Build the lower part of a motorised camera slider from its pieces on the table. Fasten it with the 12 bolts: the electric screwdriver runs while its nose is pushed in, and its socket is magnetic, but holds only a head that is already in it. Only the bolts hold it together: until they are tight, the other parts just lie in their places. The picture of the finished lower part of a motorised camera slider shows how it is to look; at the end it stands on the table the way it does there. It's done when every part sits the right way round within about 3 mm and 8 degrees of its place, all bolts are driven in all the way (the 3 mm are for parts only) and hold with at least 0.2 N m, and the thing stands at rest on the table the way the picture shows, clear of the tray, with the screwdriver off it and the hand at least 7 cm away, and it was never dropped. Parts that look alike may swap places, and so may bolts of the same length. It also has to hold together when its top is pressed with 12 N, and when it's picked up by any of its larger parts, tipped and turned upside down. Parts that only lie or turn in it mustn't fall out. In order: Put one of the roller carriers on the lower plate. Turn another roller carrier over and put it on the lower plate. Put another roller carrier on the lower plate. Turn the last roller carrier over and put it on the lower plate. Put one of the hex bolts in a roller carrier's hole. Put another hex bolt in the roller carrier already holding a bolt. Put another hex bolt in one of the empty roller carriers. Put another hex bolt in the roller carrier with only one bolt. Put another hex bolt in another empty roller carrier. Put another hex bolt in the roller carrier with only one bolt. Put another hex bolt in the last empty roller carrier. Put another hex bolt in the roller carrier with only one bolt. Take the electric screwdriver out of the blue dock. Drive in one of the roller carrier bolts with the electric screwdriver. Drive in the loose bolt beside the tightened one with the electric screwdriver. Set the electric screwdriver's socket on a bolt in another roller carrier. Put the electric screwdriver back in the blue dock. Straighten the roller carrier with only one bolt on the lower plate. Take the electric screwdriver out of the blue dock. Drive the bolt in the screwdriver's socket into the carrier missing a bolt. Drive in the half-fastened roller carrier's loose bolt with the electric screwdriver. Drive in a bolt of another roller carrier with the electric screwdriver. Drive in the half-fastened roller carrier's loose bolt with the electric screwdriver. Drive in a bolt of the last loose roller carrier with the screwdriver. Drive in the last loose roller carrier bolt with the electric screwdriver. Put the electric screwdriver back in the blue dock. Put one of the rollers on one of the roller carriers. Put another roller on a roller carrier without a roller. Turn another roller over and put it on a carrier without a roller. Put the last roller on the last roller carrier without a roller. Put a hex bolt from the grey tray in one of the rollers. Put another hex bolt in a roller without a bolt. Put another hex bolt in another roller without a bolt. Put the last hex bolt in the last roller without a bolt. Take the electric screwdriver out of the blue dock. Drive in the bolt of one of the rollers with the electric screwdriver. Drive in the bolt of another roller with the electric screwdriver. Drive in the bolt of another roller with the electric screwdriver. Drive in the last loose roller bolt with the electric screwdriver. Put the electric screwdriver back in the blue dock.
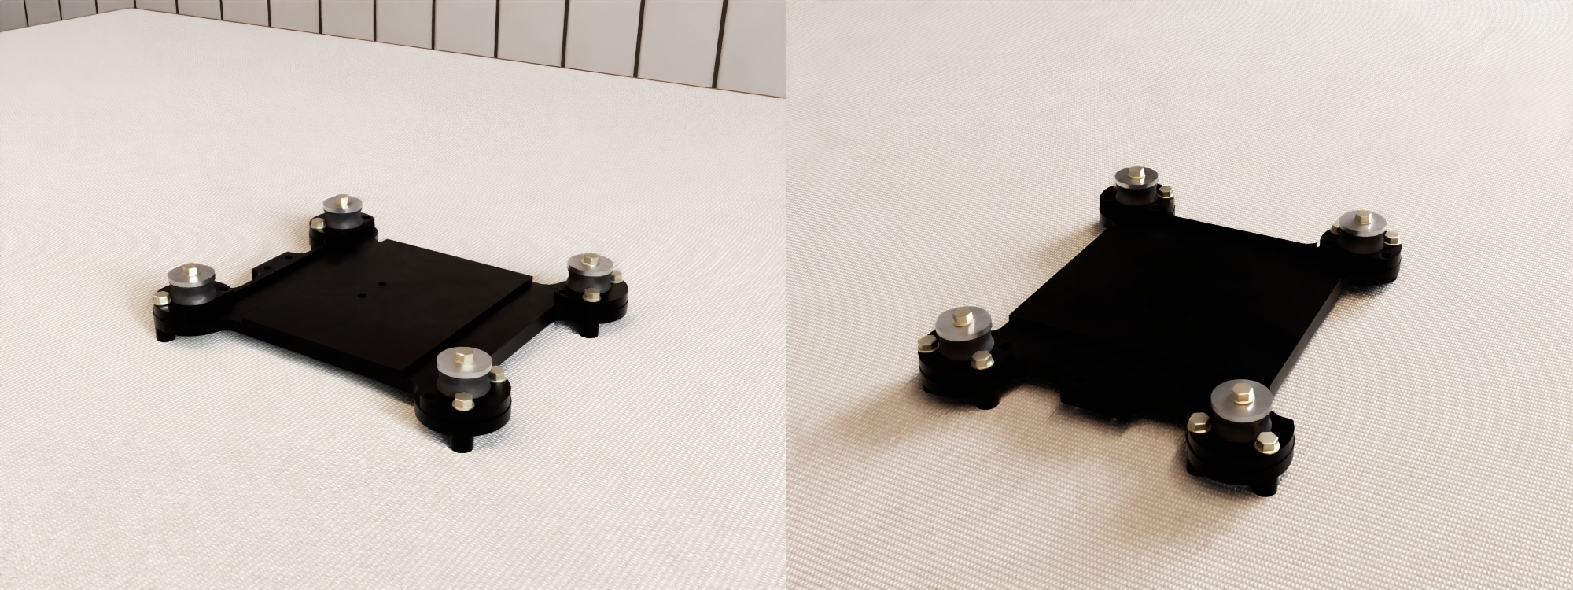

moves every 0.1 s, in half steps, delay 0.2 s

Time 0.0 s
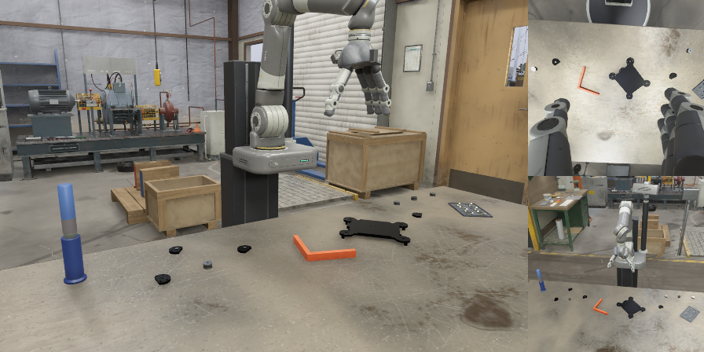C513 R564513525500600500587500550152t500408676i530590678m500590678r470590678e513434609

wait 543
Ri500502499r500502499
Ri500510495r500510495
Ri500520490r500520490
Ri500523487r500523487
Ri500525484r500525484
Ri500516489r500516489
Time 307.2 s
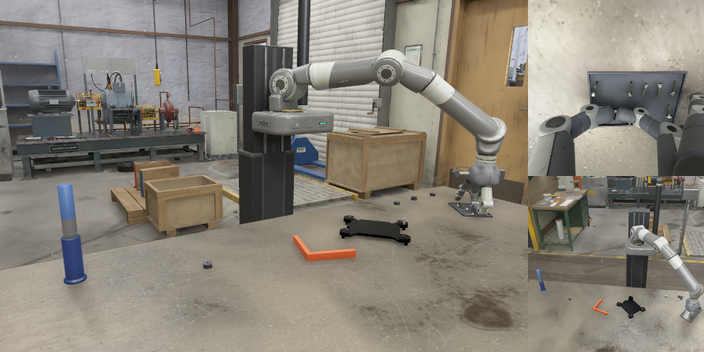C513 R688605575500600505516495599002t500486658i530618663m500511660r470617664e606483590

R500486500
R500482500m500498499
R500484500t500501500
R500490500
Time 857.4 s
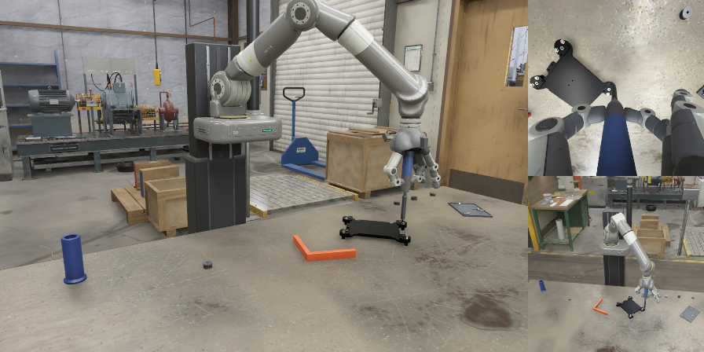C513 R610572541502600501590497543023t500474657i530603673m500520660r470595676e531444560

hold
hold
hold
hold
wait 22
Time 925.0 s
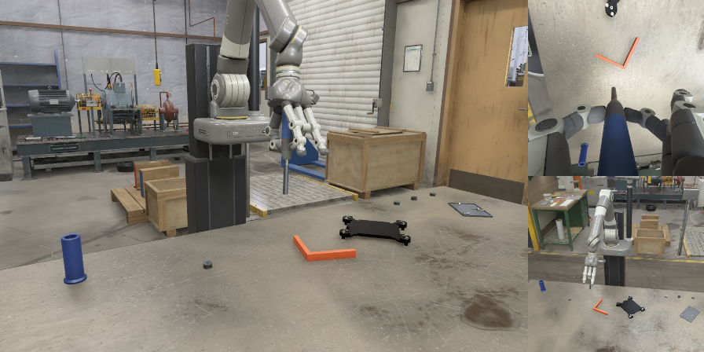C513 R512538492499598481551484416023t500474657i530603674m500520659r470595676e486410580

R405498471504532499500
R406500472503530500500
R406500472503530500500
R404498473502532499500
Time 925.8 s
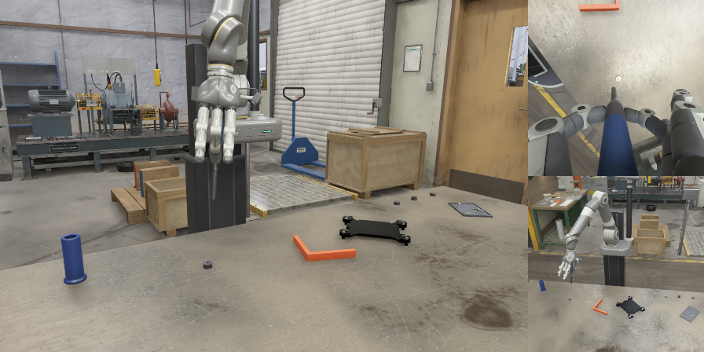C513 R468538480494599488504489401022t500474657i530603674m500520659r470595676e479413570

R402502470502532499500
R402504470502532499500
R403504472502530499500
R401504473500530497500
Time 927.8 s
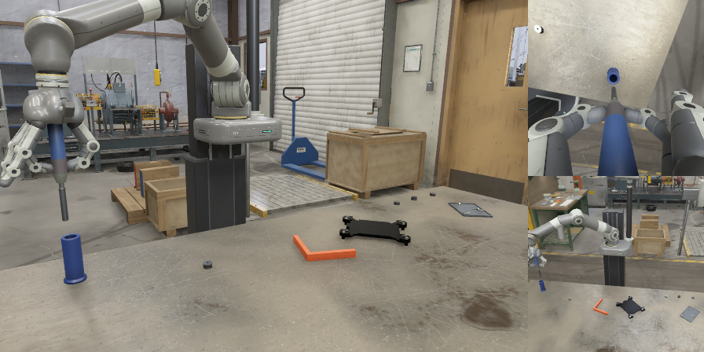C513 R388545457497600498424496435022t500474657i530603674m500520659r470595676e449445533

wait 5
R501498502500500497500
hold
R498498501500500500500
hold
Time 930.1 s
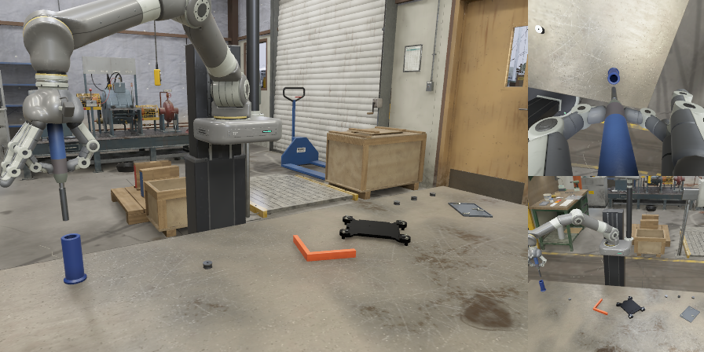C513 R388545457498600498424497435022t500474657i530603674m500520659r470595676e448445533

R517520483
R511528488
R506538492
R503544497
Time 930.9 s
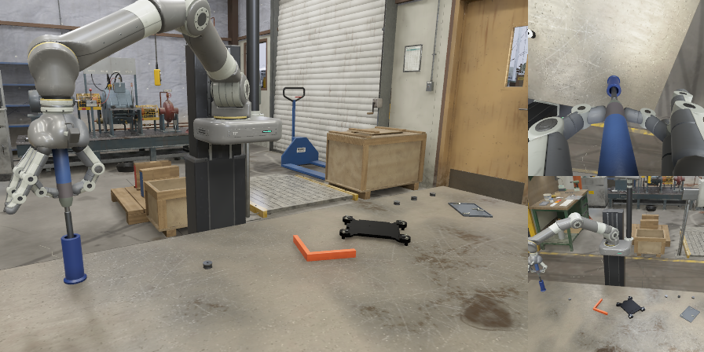C513 R392558453498600498424497435022t500474657i530603674m500520659r470595676e448452529

R501548502
R501536502
R500522500
R500508500
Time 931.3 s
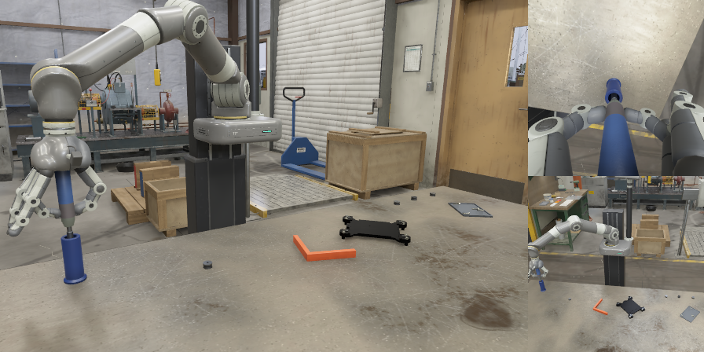C513 R392571453498600498424497435022t500474657i530603674m500520659r470595676e447458526

hold
hold
hold
hold
R501500502
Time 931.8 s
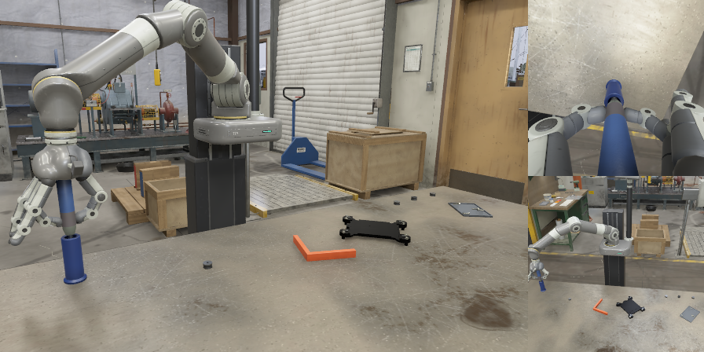C513 R392573453498600497424497435022t500474657i530603674m500520659r470595676e446459525

R501504502
R500506500
R498508501
R498506501
R501506502
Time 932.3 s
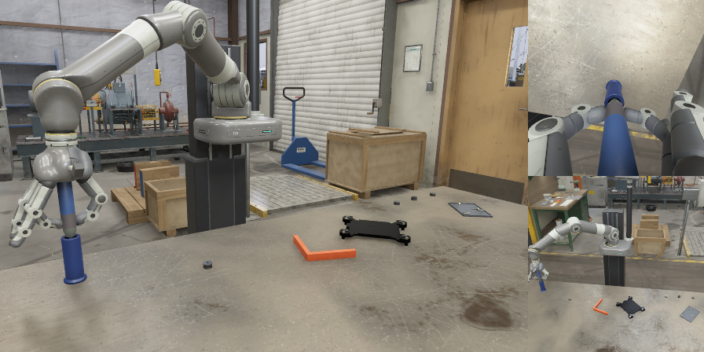C513 R392574453498600497424497435022t500474657i530602674m500520659r470595676e446459525

R501506502
R500506500
R500504500
R500500500
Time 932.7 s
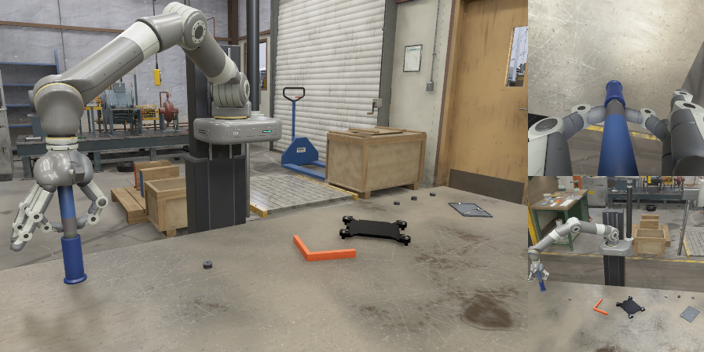C513 R392577453498600497424497435022t500474657i530602674m500520659r470595676e446460525

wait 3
R500500500t500508497i500503498m500487494
Rt500501500i500501500m500499500
Rt500498500m500501500
Rt500497500m500502500
Rt500496499m500503499
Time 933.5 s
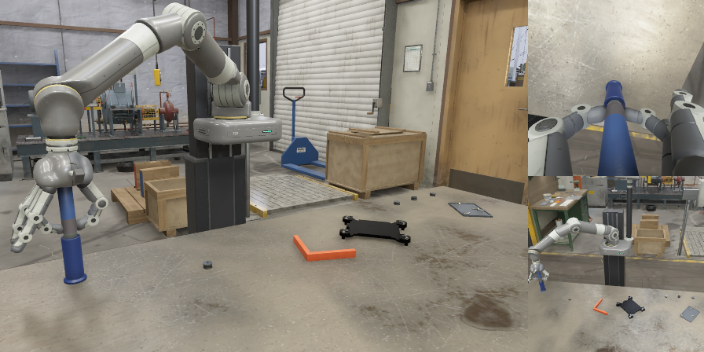C513 R392577453498600497424497435025t500473658i530602674m500521660r470595676e446460525

Rt500492501i500506496m500509499r500509496
Rt500490501i500513491m500512500r500519490
Rt500494500m500509500r500520489
Rt500498500i500512491r500515490
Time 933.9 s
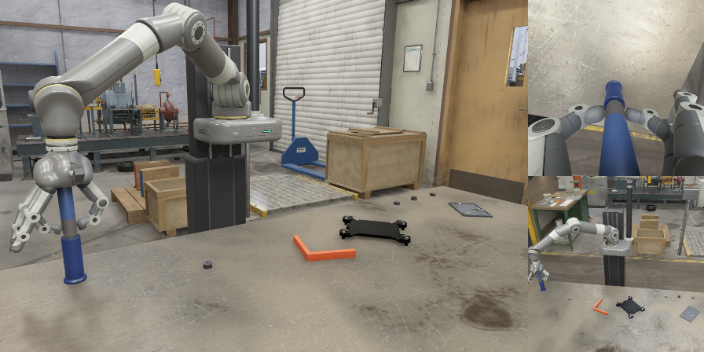C513 R392577453498600497424497435036t500468658i530605672m500527660r470599675e446461525

Ri500511491m500501500r500509493
Rr500505496
Ri500506495r500506495
hold
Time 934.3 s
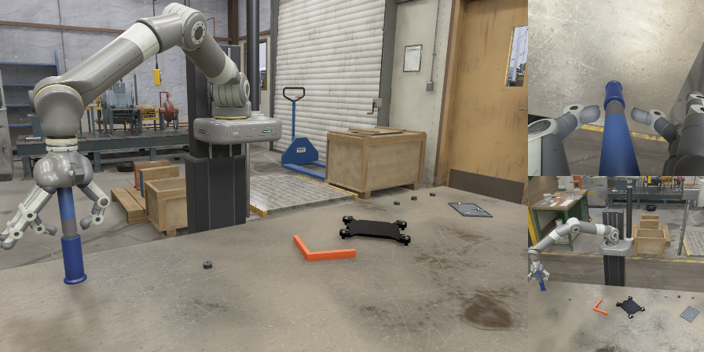C513 R392577453498600497424497435046t500464658i530620661m500534660r470615665e446461525

Rr500505496
Rr500505496
Rr500505496
Rr500503497
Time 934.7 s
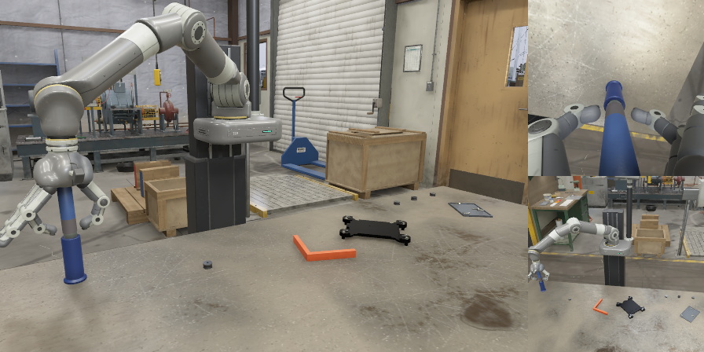C513 R392577453498600497424497435046t500464658i530625657m500534660r470620661e446461525

hold
hold
hold
hold
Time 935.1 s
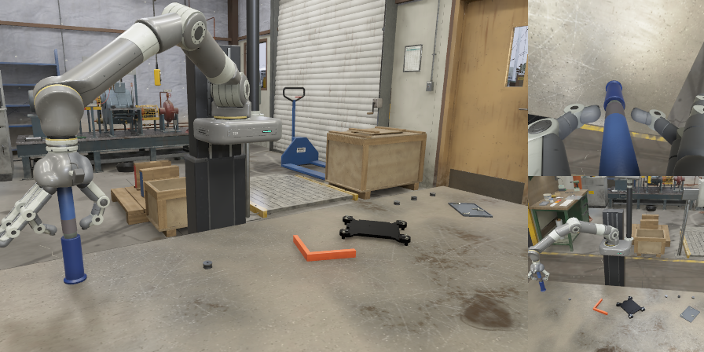C513 R392577453498600497424497435046t500464658i530625657m500534660r470624657e446461525

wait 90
R500498500
R500488500
R500474500
R501462502
R501456502
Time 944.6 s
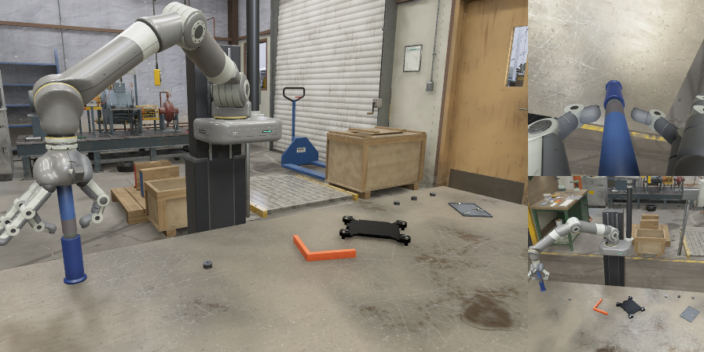C513 R392575453498600497424497435046t500464658i530624657m500534660r470624657e446460525

R500454500
R502454499
R502454499
R502454499
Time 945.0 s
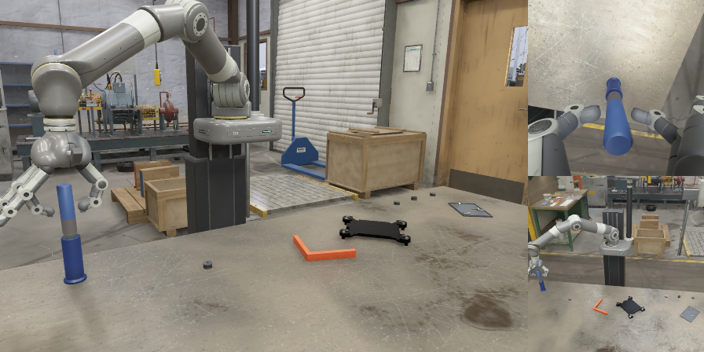C513 R392565454498600497424497436046t500464658i530624657m500534660r470624657e447455527

R500456500
R500454500
R500452500
R502454499
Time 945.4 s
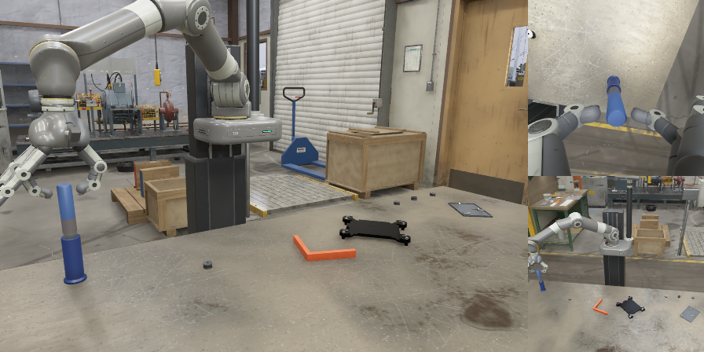C513 R392554453498600497424497435046t500464658i530624657m500534660r470624657e448450530

R511468483
R527490464500498500500
R540520448500496500500
R550540442500494500500t500501500m500498500
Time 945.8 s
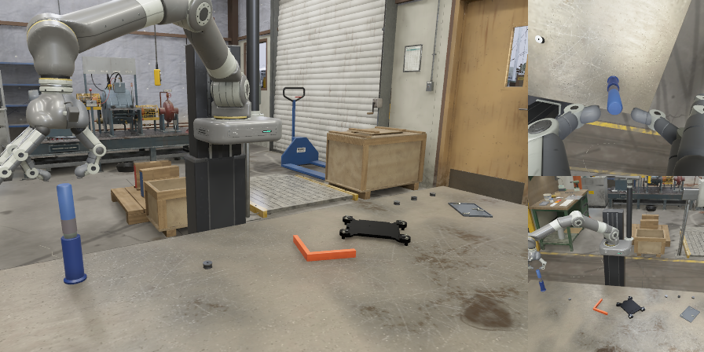C513 R395547449498600497424497435046t500464658i530624657m500534660r470624657e450449530

R559552452500494500500t500509500m500495500
R568556469500494500500
R575556489498494501500t500506500m500495500
R579556507498494501500t500504500m500495501
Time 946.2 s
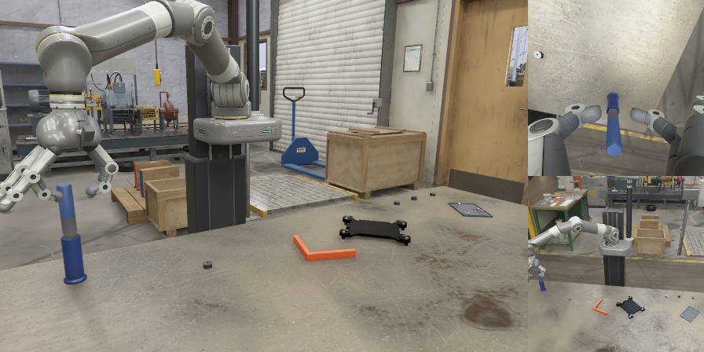C513 R408558439498600498427497432037t500470658i530624657m500530660r470624657e454458524

R579554517498494501500t500498500m500499500
R578552521500494500500t500503498i500498501m500493497r500497503
R576548525500496500500t500509496i500495505m500485493r500493506
R575548530500496500500t500511495i500492506m500482492r500493506
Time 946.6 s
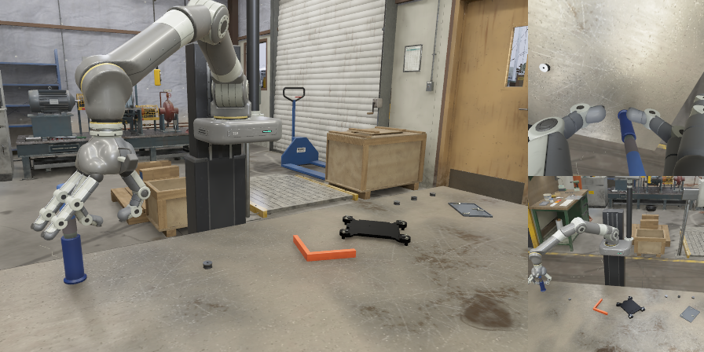C513 R425570442498600497430497428031t500472658i530624658m500526659r470624657e464456524

R575546536500494500500t500509497i500492506m500488496r500492506
R575544542500494500500t500495503i500505496m500510506r500506495
R573542549500496500500m500514507
R568540555500496500500
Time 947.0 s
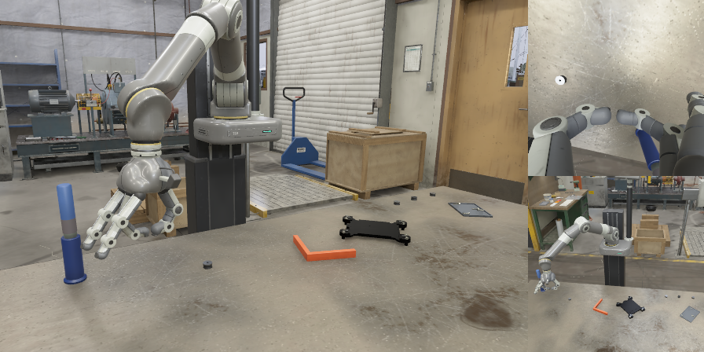C513 R440579448498600497433496426006t500481654i530616664m500510653r470616664e471454525

R566536562500496500500
R561532566
R554528561500498500500
R549524555500496500500
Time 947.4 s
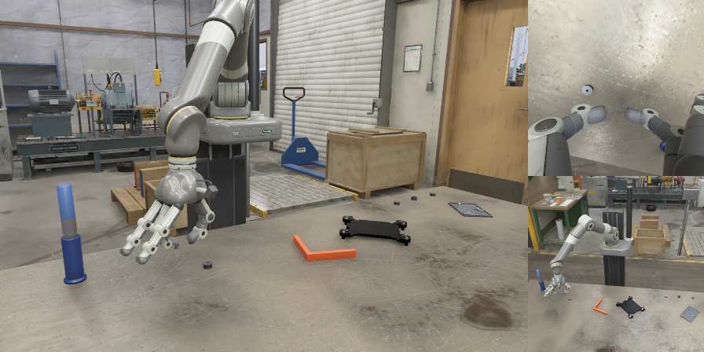C513 R457589463498600496435496424027t500474658i530625657m500524660r470625657e481448529

R536518540
R521510522
R509506508
hold
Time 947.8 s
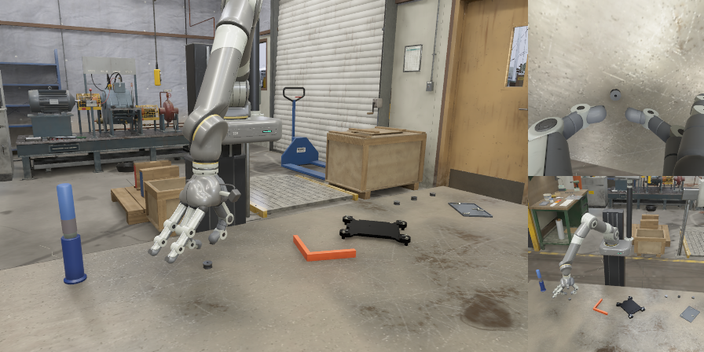C513 R465593471498600496436495423028t500473658i530625657m500524660r470625657e484445531

hold
hold
hold
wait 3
R500502500
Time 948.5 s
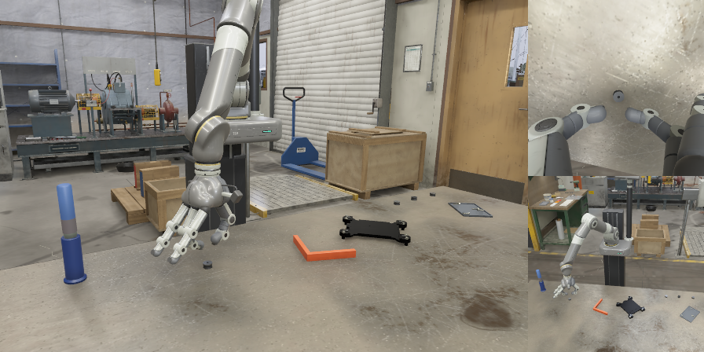C513 R465593472498600496436496423028t500473658i530625657m500524660r470625657e485445531

R500510497
R501522492
R501530489
R501532489
R500526494
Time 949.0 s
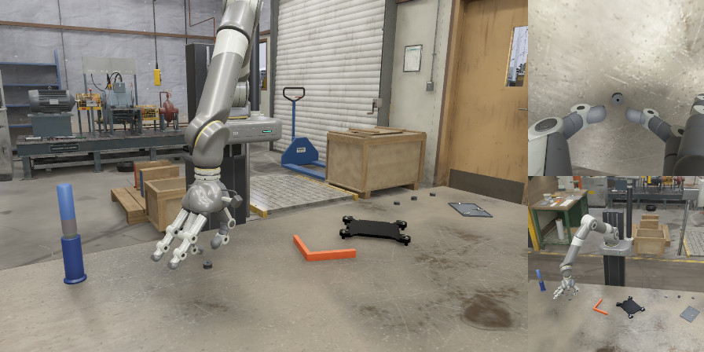C513 R465597471498600497436496423028t500473658i530625657m500524660r470625657e485448530

R500520497500500500500
R499516498
R499514498
hold
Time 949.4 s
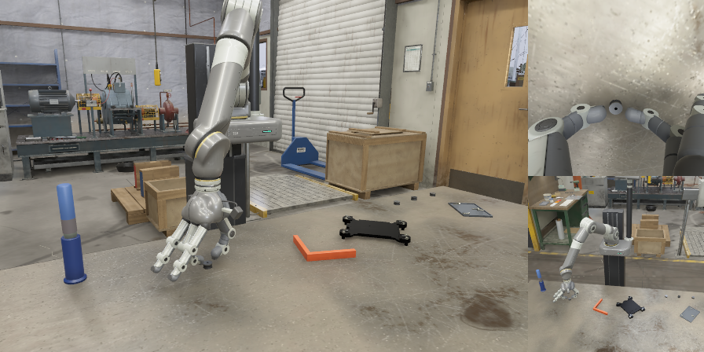C513 R466603469498600497436496423028t500473658i530625657m500524660r470625657e485453527

R500502500
hold
Rt500510500m500492500
Rt500502500m500499500
Rt500503499i500497503m500497499r500497503
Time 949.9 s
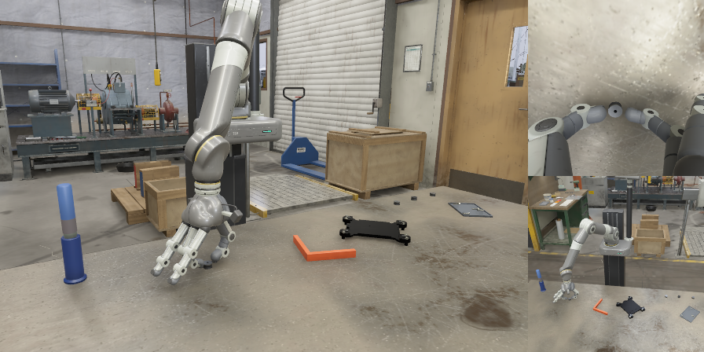C513 R465604469498600497436496423026t500474658i530625657m500523660r470625657e484454526

Rt500502499i500494505m500498499r500494505
Ri500493506m500497499r500493506
Ri500494505r500494505
Ri500494505r500494505
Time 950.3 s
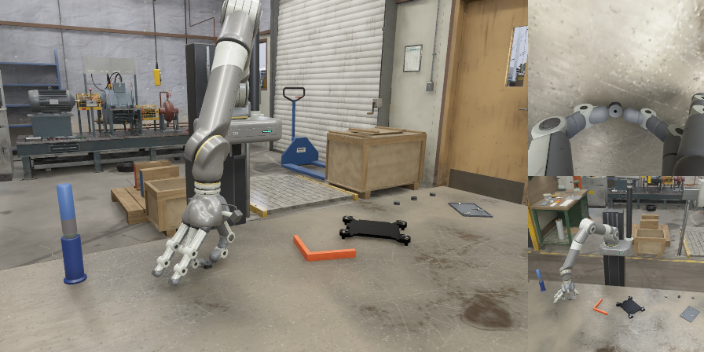C513 R465604469498600497436496423019t500478658i530621660m500520659r470621660e484454526

Rm500498500r500496503
Rt500502500i500498502r500498501
hold
Rt500502499
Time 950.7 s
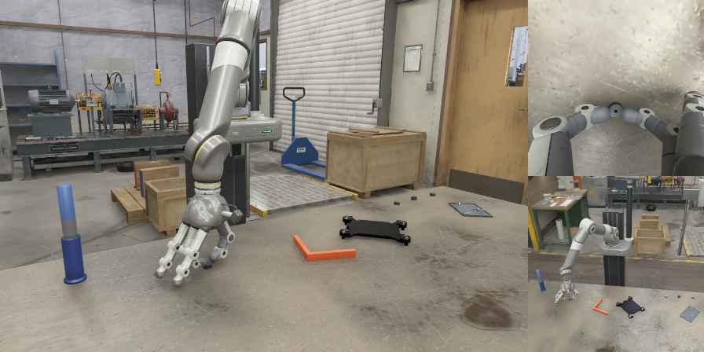C513 R465604469498600497436496423016t500479658i530615666m500518659r470613667e484454526

Rt500502499m500498499
hold
Rm500497499
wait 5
R500498500
R500484500
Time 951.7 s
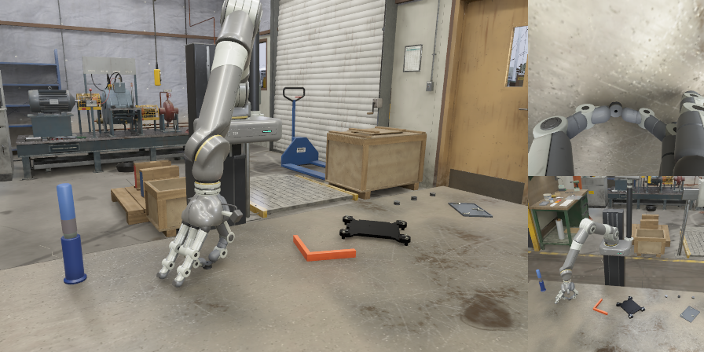C513 R465604469498600497436496423015t500480658i530613667m500518659r470609669e484454526

R504470502500498500500
R525458508500492500500
R547454512500486500500
R568456519501482502500
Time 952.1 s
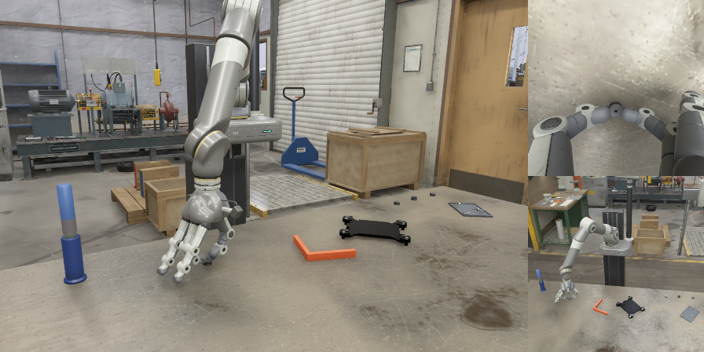C513 R466599470498600497437496422015t500480658i530613667m500518660r470609669e486449529

R582462523503478500500
R589464525502474499500
R590468526502474499500
R590472526503474500500
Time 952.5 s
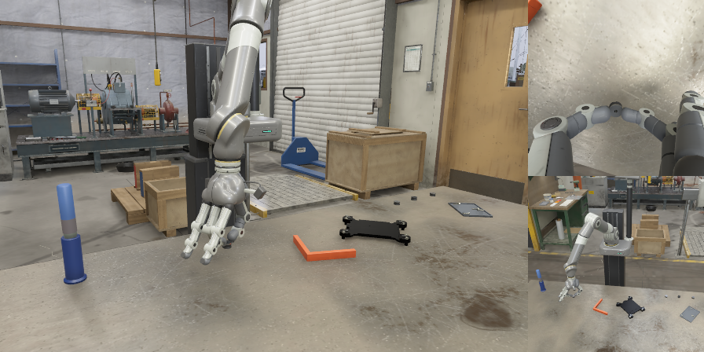C513 R482590474498600497450496414015t500480658i530613667m500518660r470609669e494441537

R593478526503474500500
R593484526502474499500
R593490526502474499500
R593496526502474499500
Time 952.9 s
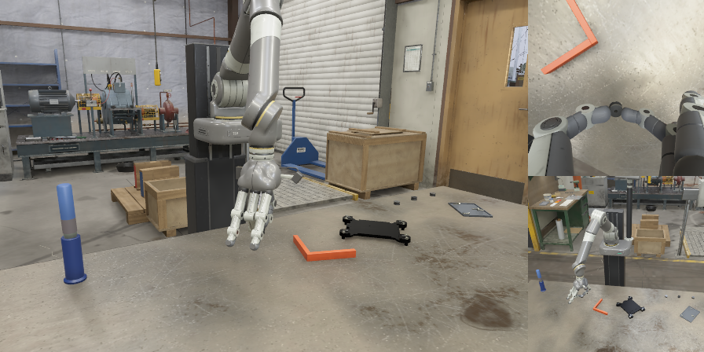C513 R503584480499600497469497405015t500480658i530613667m500518660r470609669e502437544

R593500526501474502500
R593500526501474502500
R594500525502472499500
R593500526502472499500
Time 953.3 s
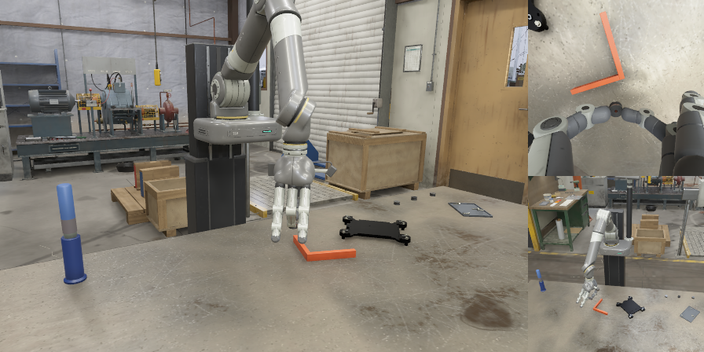C513 R521583485499600498486498401015t500480658i530613667m500518660r470609669e508437547

R593500526502474499500
R594502528502474499500
R593502526500474500500
R593504526500474500500
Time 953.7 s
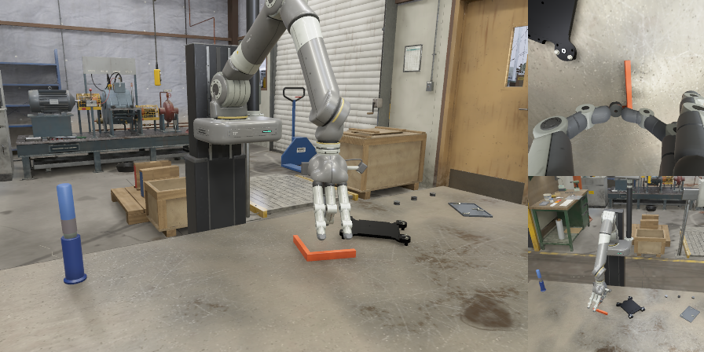C513 R542583490500600499507499400015t500480658i530613667m500518660r470609669e517440551

R593508526500474500500
R593510523502474499500
R593512523502474499500
R590514523500474500500
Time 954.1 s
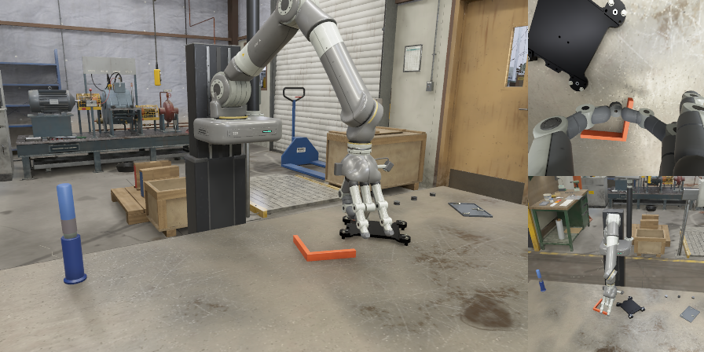C513 R566585497500600500530500405015t500480658i530613667m500518660r470609669e527446554

R589514527500474500500
R582514525499476498500
R567512517499480498500m500497498
R544508512502488499500
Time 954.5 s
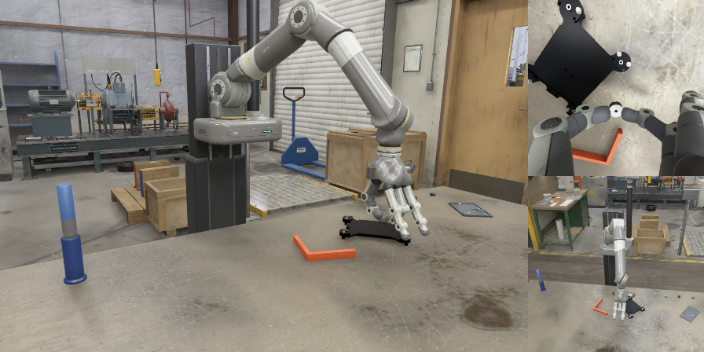C513 R584588502499600501546501411015t500480658i530613667m500518660r470609669e534452555

R525504508502494499500
R511502504t500502500
R503500500499498498500
hold
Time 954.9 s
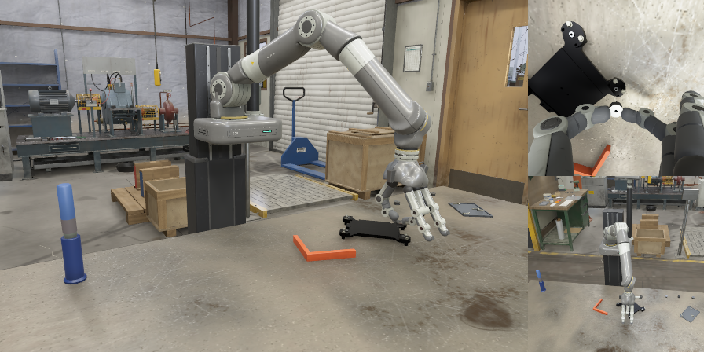C513 R595590505500600501556501417015t500480658i530613667m500518659r470609669e539458556

Rt500502499
Rm500497499
hold
hold
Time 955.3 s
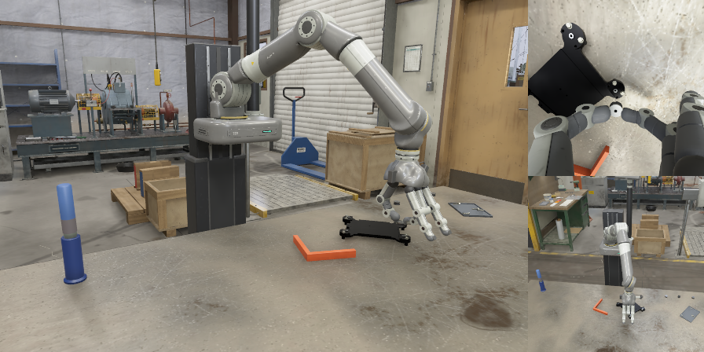C513 R595590505500600500556500417015t500480658i530613667m500518659r470609669e539458556

hold
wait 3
R503504503
R512514511501500502500
R517524514503500500500
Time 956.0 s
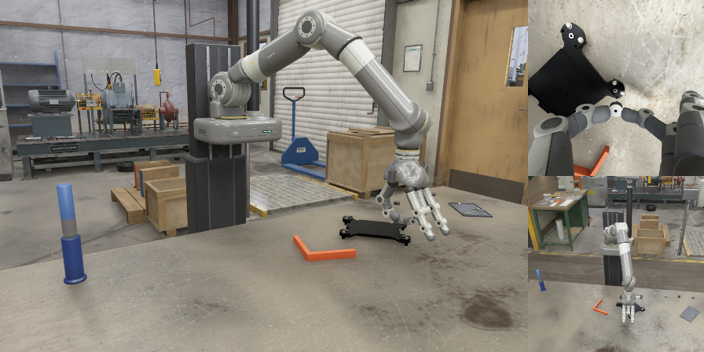C513 R595590505500600500556500417015t500480658i530613667m500518659r470609669e539458556

R516528513
R509526508
R505522503
R501516502
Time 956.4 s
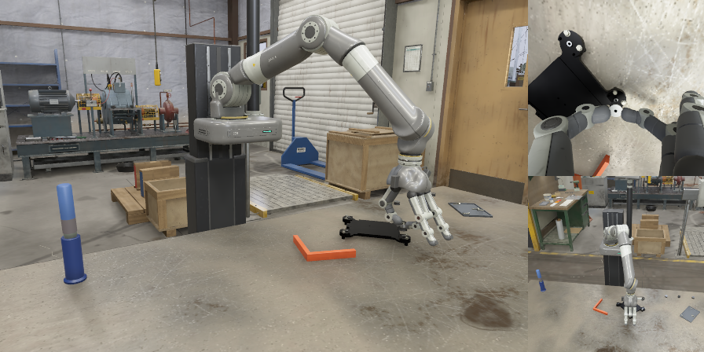C513 R598595507500600502556501417015t500480658i530613667m500518659r470609669e541463556

R500508500
R500506500
R500504500
R499504498
